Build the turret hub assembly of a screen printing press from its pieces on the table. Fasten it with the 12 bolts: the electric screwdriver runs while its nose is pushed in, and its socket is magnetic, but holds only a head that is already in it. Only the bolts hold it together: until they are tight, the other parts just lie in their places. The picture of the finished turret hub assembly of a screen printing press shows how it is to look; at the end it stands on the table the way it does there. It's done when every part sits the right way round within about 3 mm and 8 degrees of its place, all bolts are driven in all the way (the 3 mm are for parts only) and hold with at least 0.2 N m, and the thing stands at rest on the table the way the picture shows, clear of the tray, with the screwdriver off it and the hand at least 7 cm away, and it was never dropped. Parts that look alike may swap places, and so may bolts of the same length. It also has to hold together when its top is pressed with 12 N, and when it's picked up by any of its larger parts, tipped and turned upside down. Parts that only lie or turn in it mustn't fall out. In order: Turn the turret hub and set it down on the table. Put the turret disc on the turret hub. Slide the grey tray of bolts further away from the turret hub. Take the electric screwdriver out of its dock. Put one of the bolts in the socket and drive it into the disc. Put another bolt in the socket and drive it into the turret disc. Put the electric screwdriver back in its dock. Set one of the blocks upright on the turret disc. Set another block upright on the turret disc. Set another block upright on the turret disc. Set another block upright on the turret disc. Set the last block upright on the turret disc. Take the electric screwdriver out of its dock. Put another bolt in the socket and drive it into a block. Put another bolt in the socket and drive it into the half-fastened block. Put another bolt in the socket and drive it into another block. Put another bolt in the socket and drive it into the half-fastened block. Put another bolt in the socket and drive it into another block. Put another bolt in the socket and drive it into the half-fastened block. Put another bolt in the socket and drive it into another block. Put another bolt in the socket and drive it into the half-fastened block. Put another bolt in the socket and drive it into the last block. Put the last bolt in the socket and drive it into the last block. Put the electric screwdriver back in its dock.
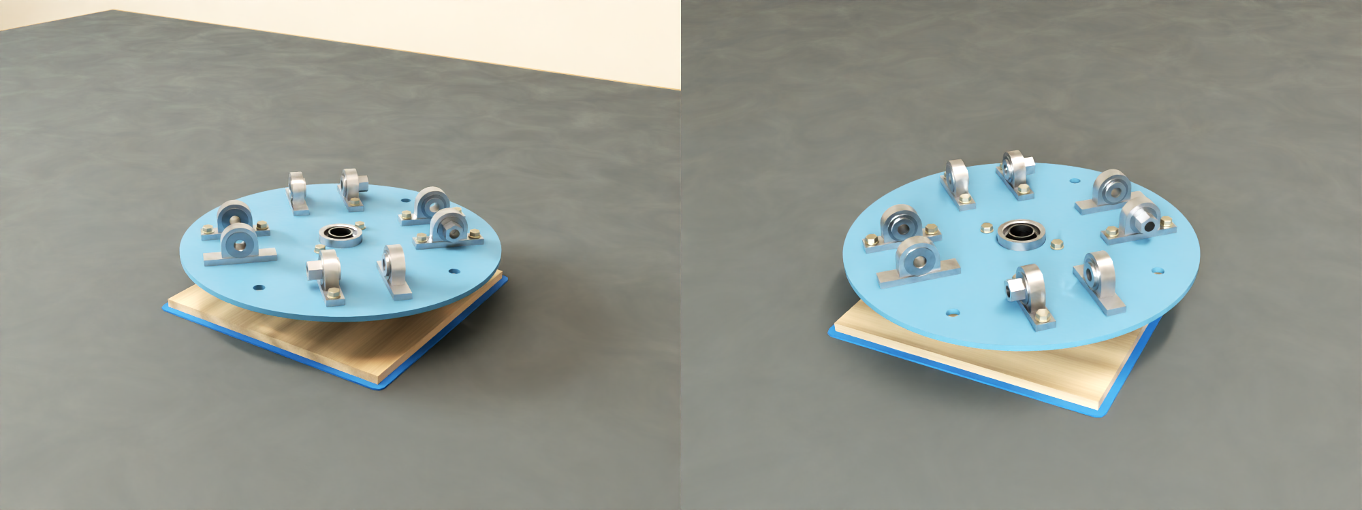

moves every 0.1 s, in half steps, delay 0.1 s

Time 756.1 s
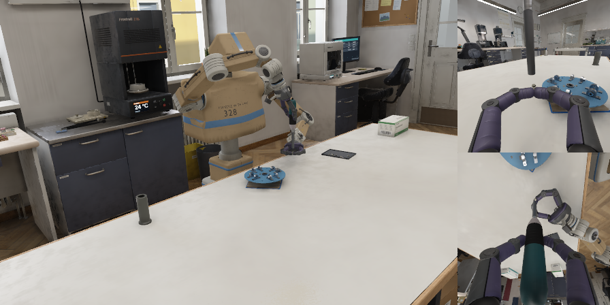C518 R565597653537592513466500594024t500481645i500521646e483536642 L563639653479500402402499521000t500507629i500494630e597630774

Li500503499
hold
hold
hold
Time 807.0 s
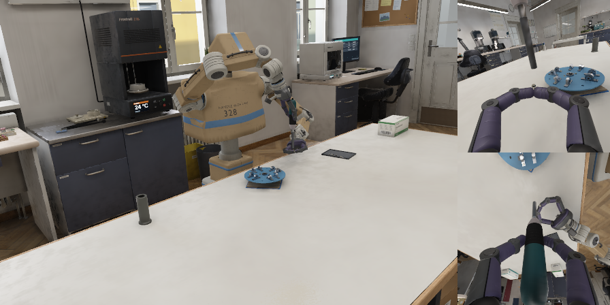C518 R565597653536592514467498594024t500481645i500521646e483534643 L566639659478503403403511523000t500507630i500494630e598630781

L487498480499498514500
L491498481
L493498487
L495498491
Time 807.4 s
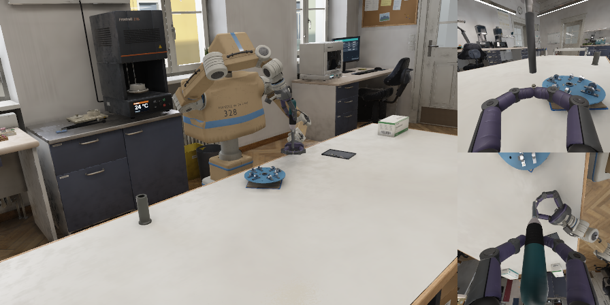C518 R565597653536592514467498594024t500481645i500521646e483534643 L564639655479500402402499521000t500507630i500494630e594633777

L496498496
hold
hold
hold
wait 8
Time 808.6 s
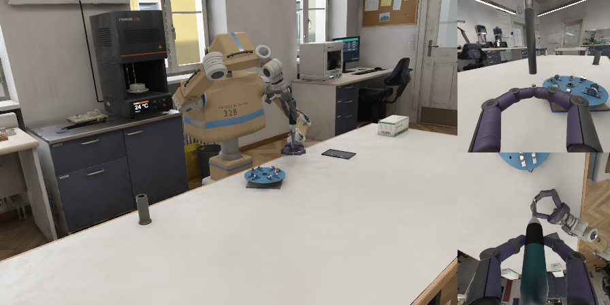C518 R565597653536592514467498594024t500481645i500521646e483534643 L564639653479500402402500521000t500507630i500494630e594633775

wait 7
L497496500
L497490500499500496500
L499482501498500491500
L500482503496500484500
L499484501495500474500
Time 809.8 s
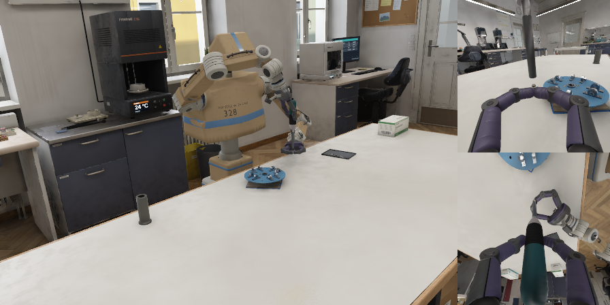C518 R565597653536592514467498594024t500481645i500521646e483534643 L564637653479500402402504521000t500507630i500494630e595633775

L499486499493500466500
L500486500491500464500
L500490500494500476500
hold
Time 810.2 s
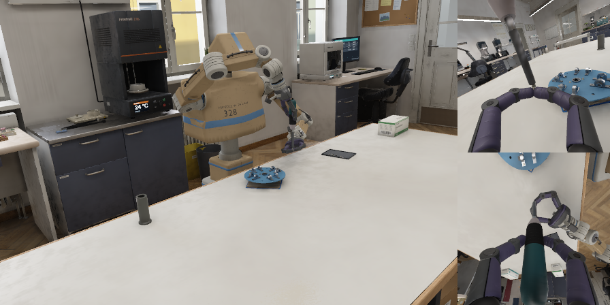C518 R565597653536592514467498594024t500481645i500521646e483534643 L564635653479500402406528520000t500507630i500494630e596632775

hold
hold
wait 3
L499496501499500496500
L499494501496500487500
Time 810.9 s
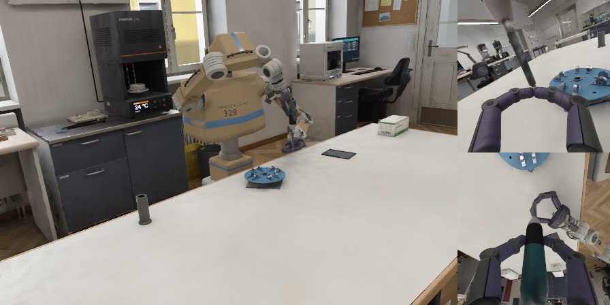C518 R565597653536592514467498594024t500481645i500521646e483534643 L564635653479500402407530520000t500507630i500494630e597631775

L499494501498500486500
hold
L497496500500500497500
L499496499
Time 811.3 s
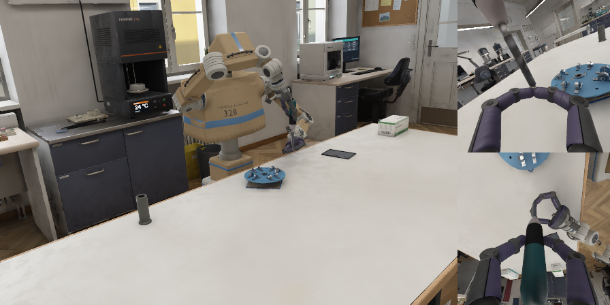C518 R565597653536592514467498594024t500481645i500521646e483534643 L564634653479500402409537519000t500507630i500494630e597631775

L500496500
L501496501
L501496501501500510500
L496496501505500526500e500498497
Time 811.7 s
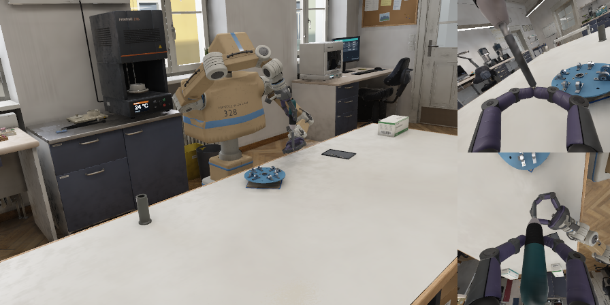C518 R565597653536592514467498594024t500481645i500521646e483534643 L565634653479500402409536519000t500507630i500494630e597631775

L493496501509500536500
L493496501509500536500
L493498501507500537500
L491498502508500539500
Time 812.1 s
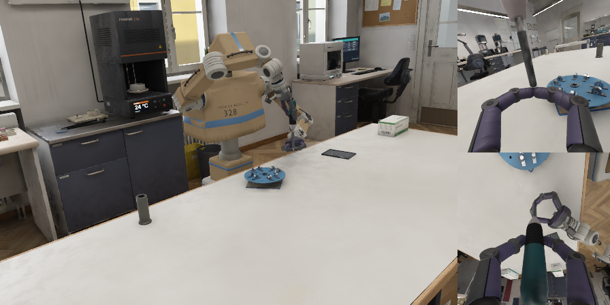C518 R565596653536592514467498594024t500481645i500521646e483534643 L564634653479500402403511521000t500507630i500494630e597631775

L494496503507500531500
L494496503506500524500
L496496501502500509500
L499496499495500486500
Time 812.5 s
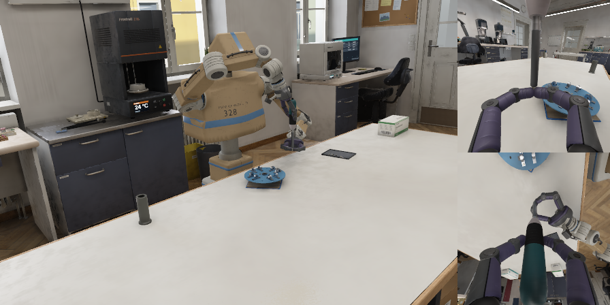C518 R565597653536592514467498594024t500481645i500521646e483534643 L563634654479500402403489521000t500507630i500494630e595632776

L500494500494500479500
L499492501498500486500
hold
L497494500
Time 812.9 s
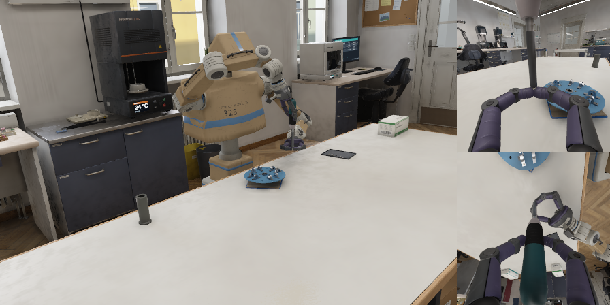C518 R565596653536592514467498594024t500481645i500521646e483534643 L564633654479500402402500521000t500507630i500494630e596632775

L497494500
hold
hold
hold
hold
Lt500497498
Lt500494497i500509495
L499496501t500491494i500513491
hold
Li500514491
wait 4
R497498500500516500500
